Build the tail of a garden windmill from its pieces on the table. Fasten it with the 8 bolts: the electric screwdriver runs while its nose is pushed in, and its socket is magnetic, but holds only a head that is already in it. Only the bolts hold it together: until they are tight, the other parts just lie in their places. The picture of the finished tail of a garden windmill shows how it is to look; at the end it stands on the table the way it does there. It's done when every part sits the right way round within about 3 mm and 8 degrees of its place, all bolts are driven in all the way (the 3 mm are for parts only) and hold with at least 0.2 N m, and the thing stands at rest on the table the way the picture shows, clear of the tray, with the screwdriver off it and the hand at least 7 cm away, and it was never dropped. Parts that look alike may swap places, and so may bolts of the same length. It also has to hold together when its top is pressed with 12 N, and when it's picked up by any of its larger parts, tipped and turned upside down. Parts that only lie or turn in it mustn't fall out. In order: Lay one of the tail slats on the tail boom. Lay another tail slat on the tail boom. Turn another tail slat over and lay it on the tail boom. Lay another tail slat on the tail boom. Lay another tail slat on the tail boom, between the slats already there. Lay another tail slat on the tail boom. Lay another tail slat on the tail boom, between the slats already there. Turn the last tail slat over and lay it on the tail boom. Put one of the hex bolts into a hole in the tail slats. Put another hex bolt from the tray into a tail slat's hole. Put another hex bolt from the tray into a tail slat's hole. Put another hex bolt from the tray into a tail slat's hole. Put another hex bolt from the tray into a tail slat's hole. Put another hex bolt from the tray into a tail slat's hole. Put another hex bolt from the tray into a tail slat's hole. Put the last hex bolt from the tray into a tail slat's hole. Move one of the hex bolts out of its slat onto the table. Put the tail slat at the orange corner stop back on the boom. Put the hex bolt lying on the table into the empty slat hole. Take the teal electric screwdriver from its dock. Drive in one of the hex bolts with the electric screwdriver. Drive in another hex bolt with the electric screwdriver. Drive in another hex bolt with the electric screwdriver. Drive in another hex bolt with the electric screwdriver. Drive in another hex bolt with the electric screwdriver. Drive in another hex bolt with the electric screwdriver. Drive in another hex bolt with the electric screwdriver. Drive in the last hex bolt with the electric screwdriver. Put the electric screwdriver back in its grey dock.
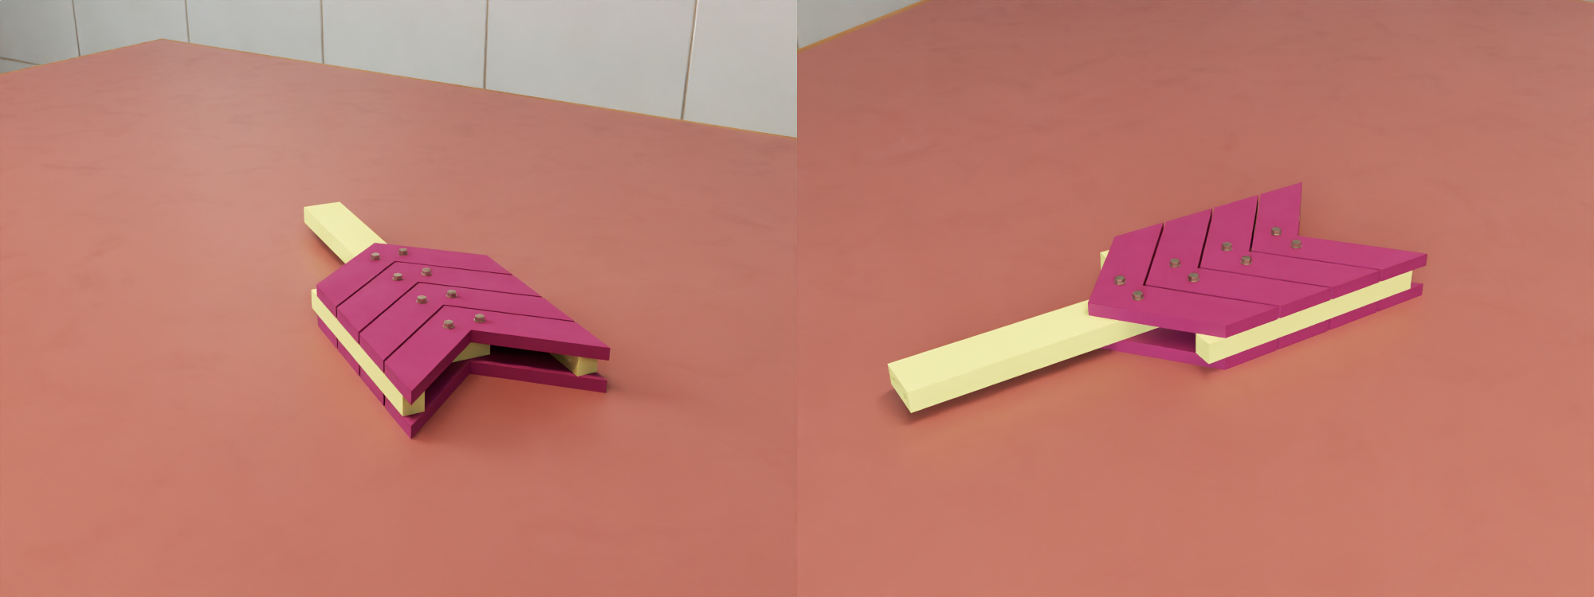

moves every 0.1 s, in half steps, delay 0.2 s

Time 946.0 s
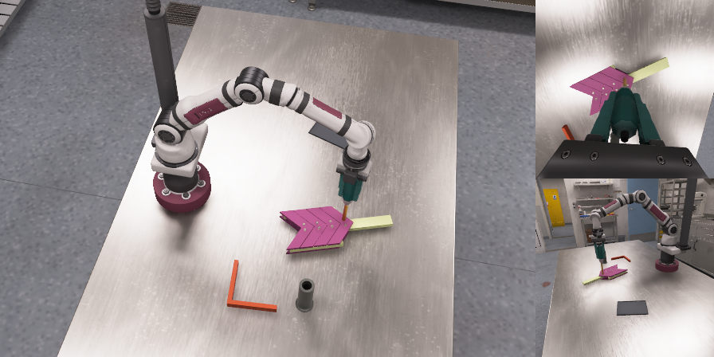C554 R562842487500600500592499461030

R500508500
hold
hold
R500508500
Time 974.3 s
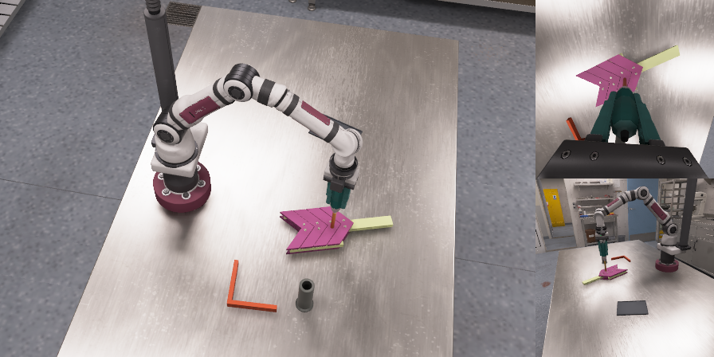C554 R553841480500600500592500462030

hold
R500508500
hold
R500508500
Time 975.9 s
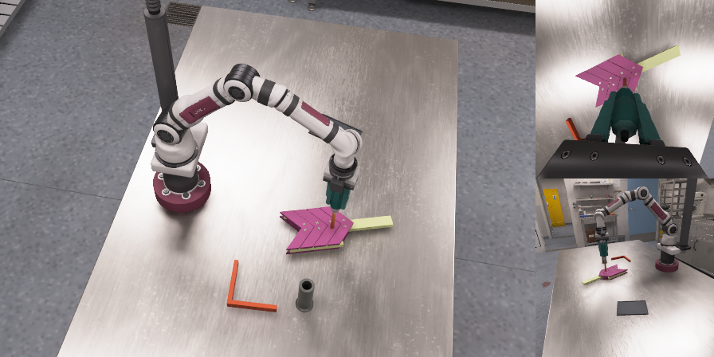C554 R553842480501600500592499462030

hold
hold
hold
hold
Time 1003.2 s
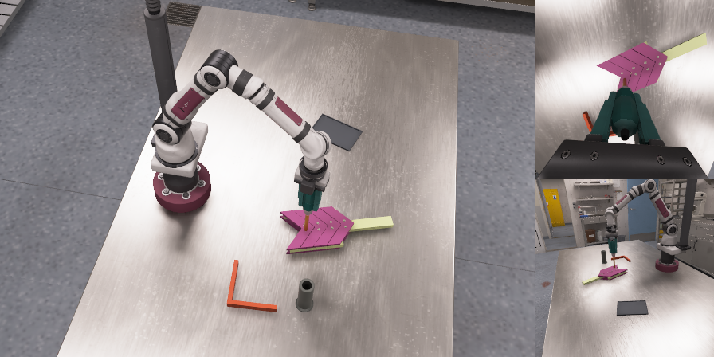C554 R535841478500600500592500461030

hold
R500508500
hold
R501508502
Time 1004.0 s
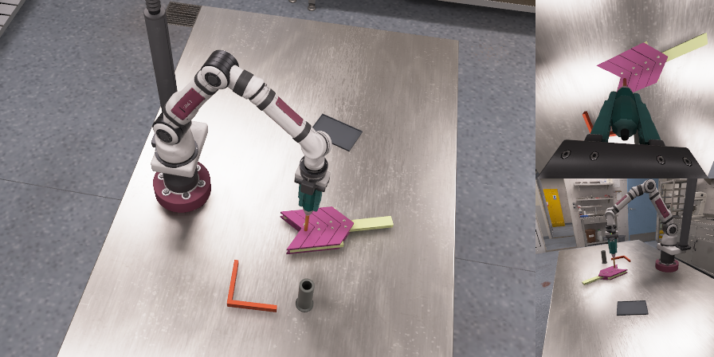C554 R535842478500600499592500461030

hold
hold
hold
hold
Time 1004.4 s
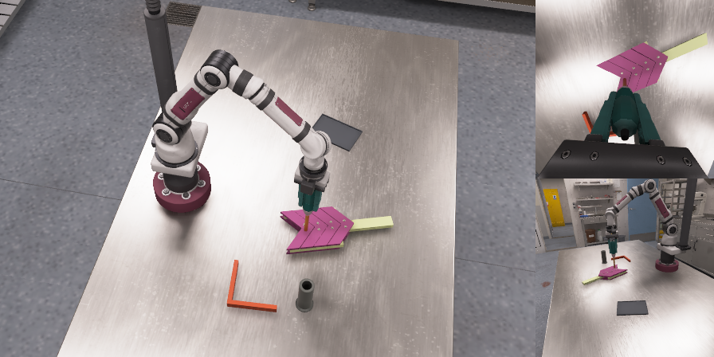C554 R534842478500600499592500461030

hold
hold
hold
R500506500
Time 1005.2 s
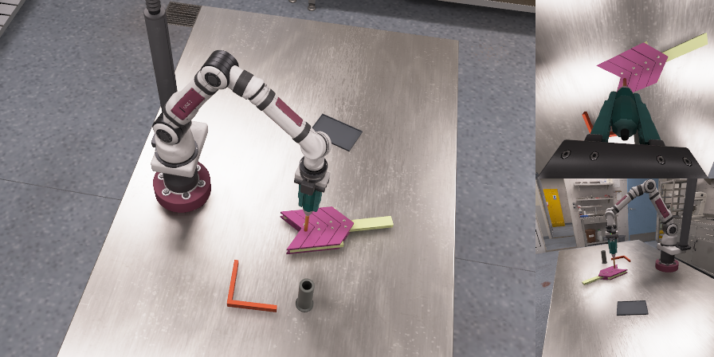C554 R535842478500600499592500461030

hold
R498506501
hold
hold
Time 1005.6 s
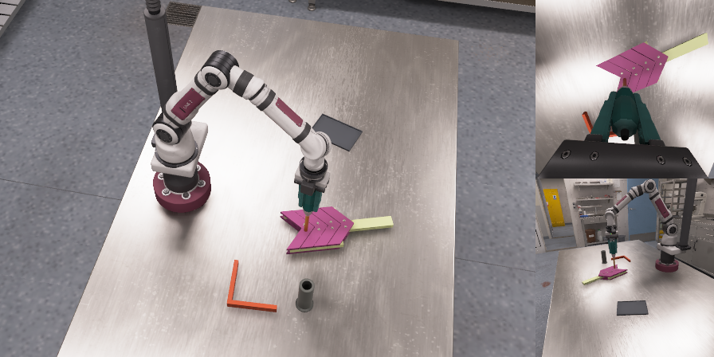C554 R535842478500600499592500461030

hold
hold
R500508500
hold
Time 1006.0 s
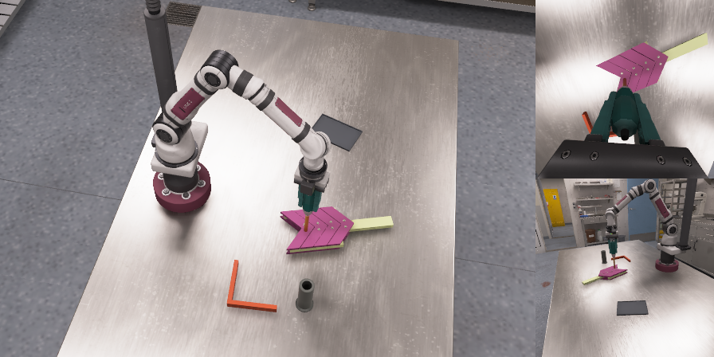C554 R534842478500600499592499461030

R499506498
hold
hold
hold
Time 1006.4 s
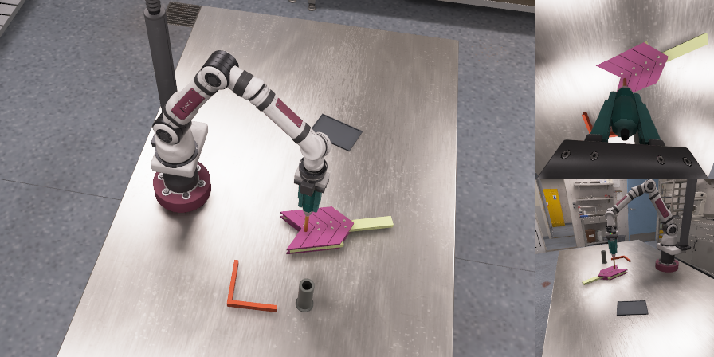C554 R534842478500600500592500461030

R500508500
hold
hold
hold
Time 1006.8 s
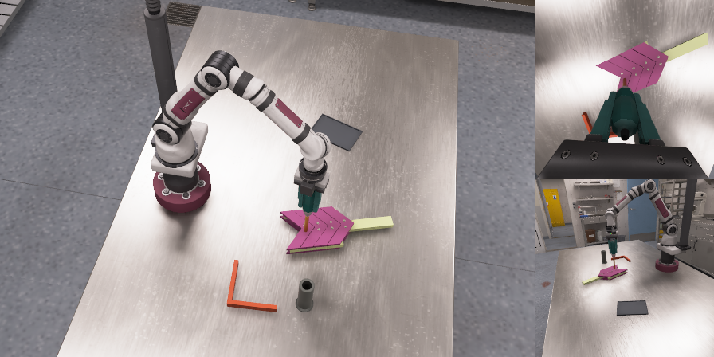C554 R534842478500600500592500461030

hold
hold
hold
hold
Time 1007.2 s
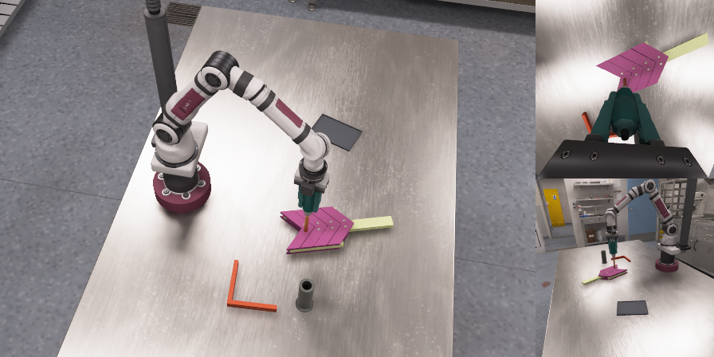C554 R534842478500600500592500461030

hold
hold
hold
hold
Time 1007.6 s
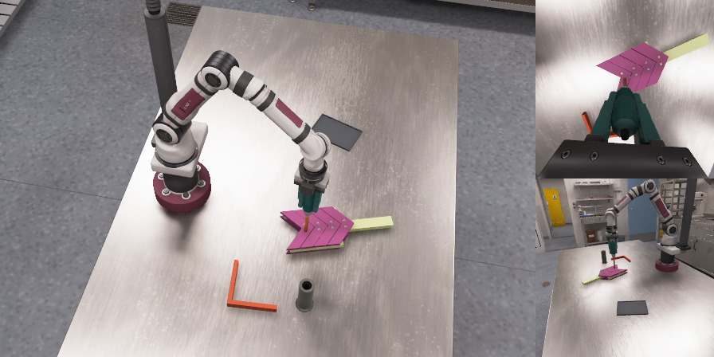C554 R534843478500600500592500462030

hold
hold
hold
hold
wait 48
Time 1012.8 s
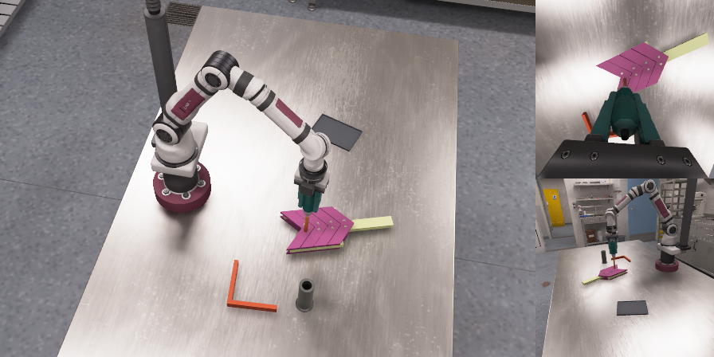C554 R534843478500600500592500461030

hold
hold
hold
hold
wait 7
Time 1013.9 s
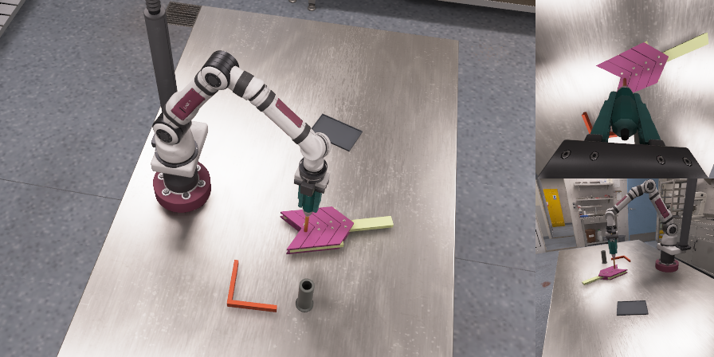C554 R534843478500600500592500461030

hold
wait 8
R500502497502500499500
R499498496503500500500
R501500492507500499500
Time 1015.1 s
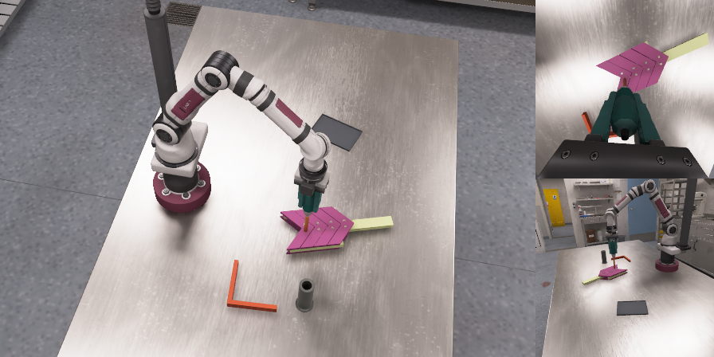C554 R534843478500600500592500461030

R500502487512500498500
R499502486514500499500
R498504484516500498500
R501504482517500499500
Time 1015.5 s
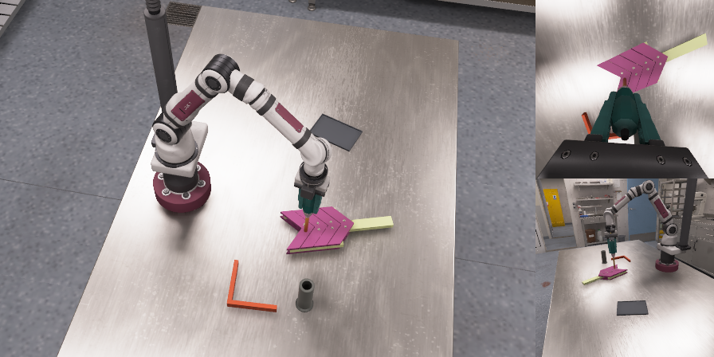C554 R534842476500600507592502462030

R502504480520500499500
R501506479519500498500
R501506479517502496500
R502504480516502498500
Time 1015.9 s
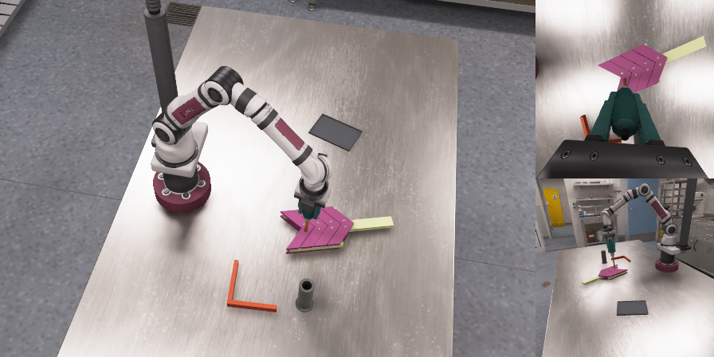C554 R534842472501598520592507462030

R502502483513500497500
R500498487509500498500
R498492491
R497482493502502499500
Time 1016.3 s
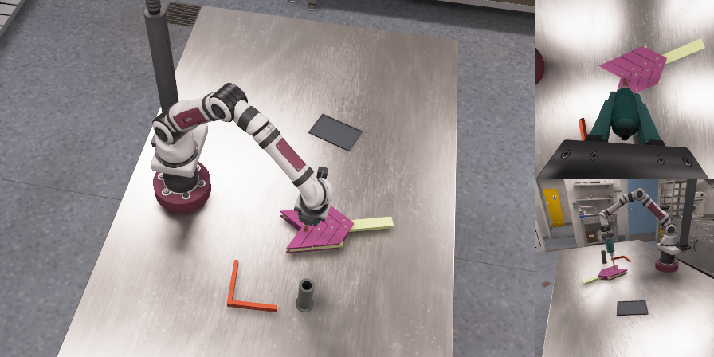C554 R534843468501594534592512464030

R497472490
R497460477494500499500
R498448463490498500500
R498440443486498501500
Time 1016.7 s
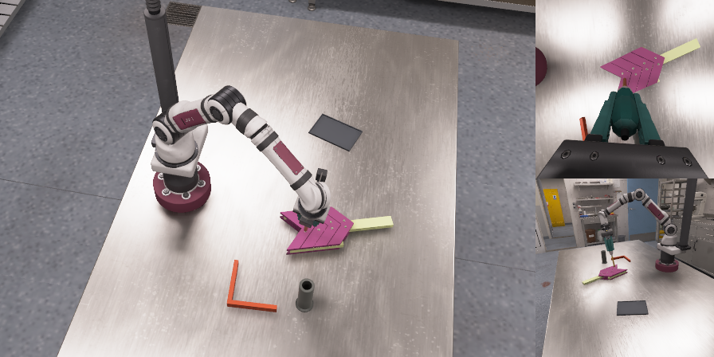C554 R534840466502594535592512463030

R495438427481500502500
R494442415478500502500
R496450408477498500500
R495462404477498500500
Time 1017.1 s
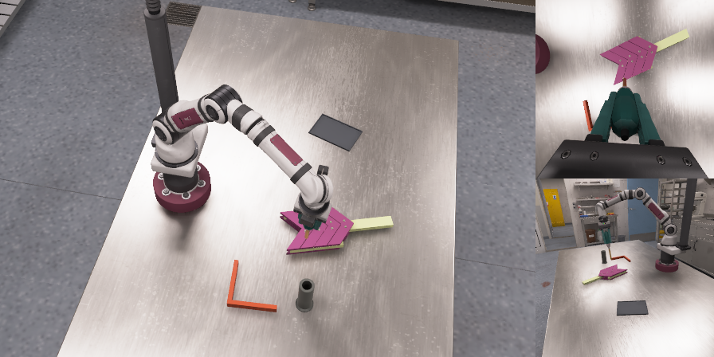C554 R533828455502597525592508463030

R495474404476498502500
R495488417477500500500
R496496434482500499500
R498498463487498500500
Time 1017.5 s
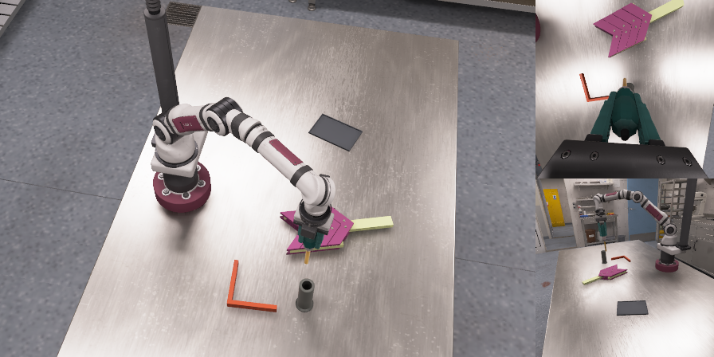C554 R532819435500600509593503463029

R500500487
hold
hold
hold
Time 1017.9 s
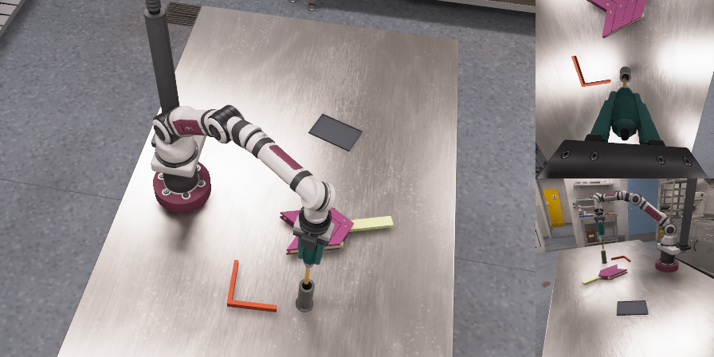C554 R531818426500600499593499463030

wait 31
R500500500
R504508502
R507522505
R505540506
R501556504
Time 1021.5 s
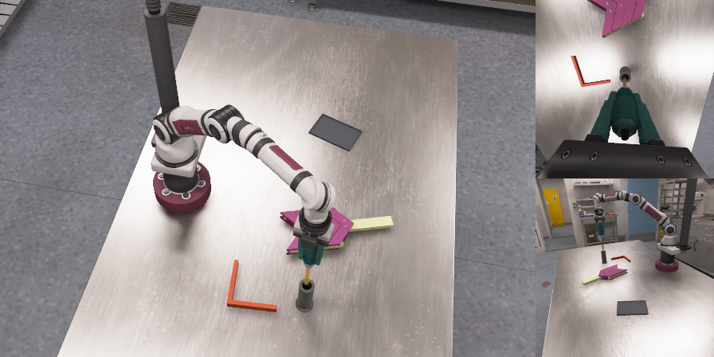C554 R531820426500600499593499463030

R498566501
R497564500
R499562498
R500552500
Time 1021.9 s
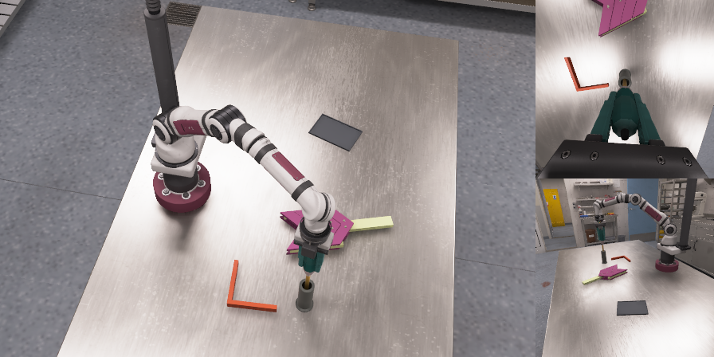C554 R532832427500600499593500463030

R500540500
R500526500
R500516500
R500514500
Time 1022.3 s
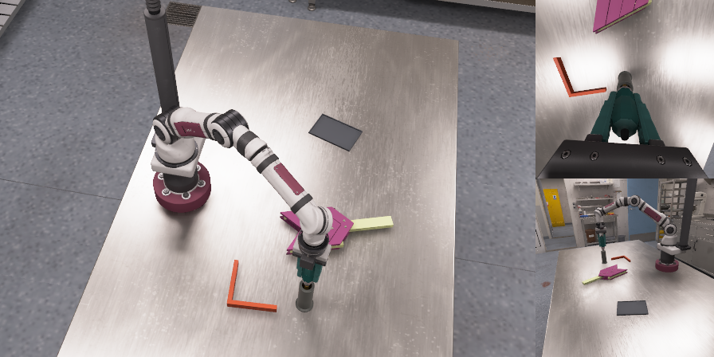C554 R532843427500600499593500463030

R502512499
R503510500
hold
R502504503502500499516
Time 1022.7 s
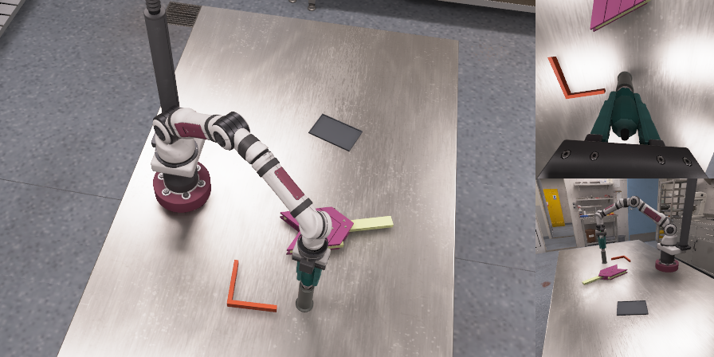C554 R532847426500600499593500463030

hold
hold
hold
hold
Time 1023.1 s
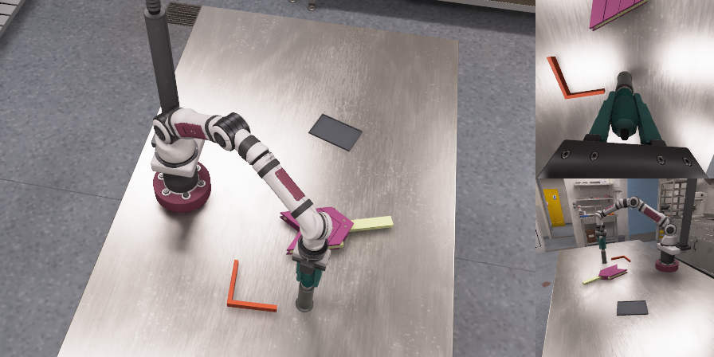C554 R532848426500600499593500463039

hold
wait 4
R500488500
R498468501
R500448500
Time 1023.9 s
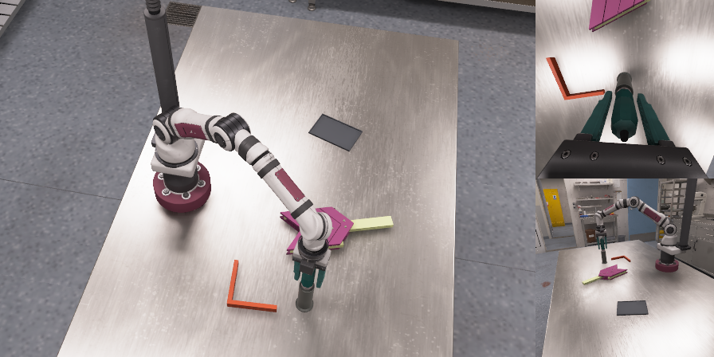C554 R532848426500600499593499463046

R500434497
R499426498
R498426501
R498434501
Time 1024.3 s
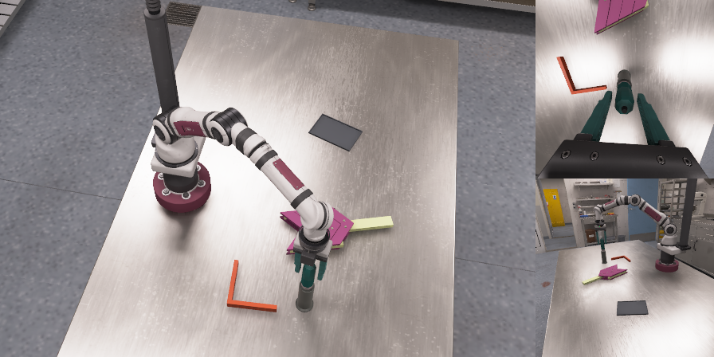C554 R532835426501600499593499463046

R501448502
R501468502
R500488500
hold
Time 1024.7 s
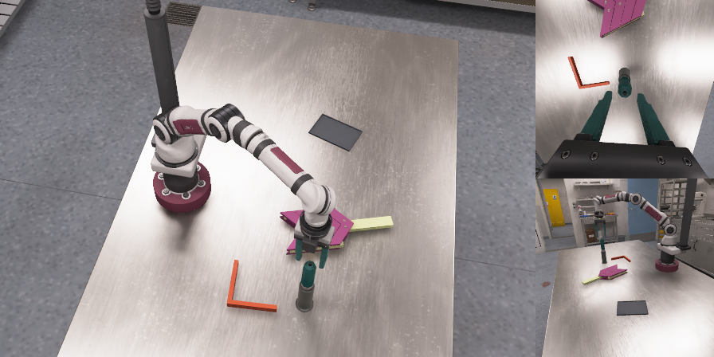C554 R532822426501600499593499463046

hold
hold
hold
hold
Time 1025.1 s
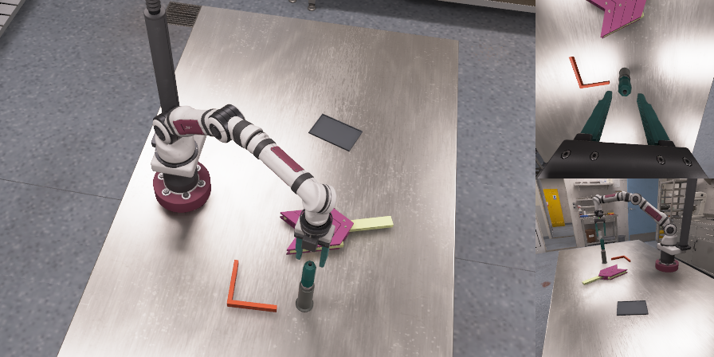C554 R532821426500600499593499463046

hold
hold
hold
hold
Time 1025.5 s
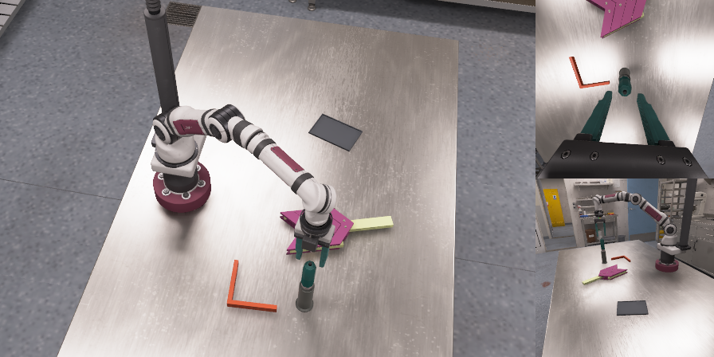C554 R532822426500600499593499463046

hold
hold
hold
hold
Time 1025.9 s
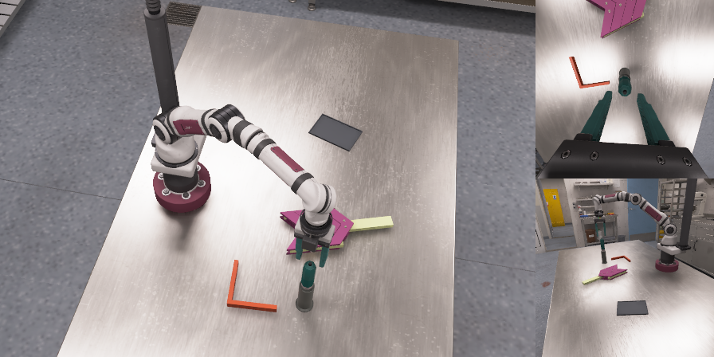C554 R532822426500600499593499463046

done
